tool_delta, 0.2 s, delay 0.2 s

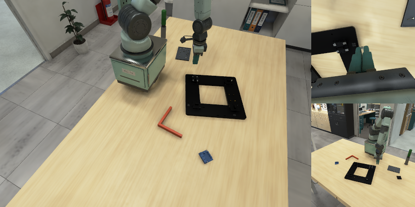R 231 643 817, 2 100 1, 7 -1 100, 6. Camera 743, -1 79 61, 100 1 0

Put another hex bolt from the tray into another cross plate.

R491454499501503553499
